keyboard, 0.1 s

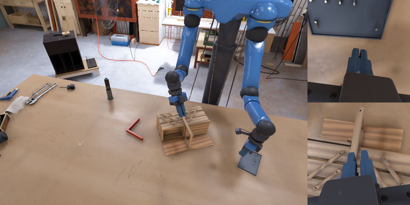R 156 763 749, 27 85 -46, -84 -2 -54, 11. L 476 882 569, -15 99 6, -64 -6 -76, 2. Base. Camera 948, -1 67 75, 100 1 0

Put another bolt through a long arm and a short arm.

R> d9 r6 s14 k3 q1 l1 x1 L> a19 r9 s3 i1 j2 x2
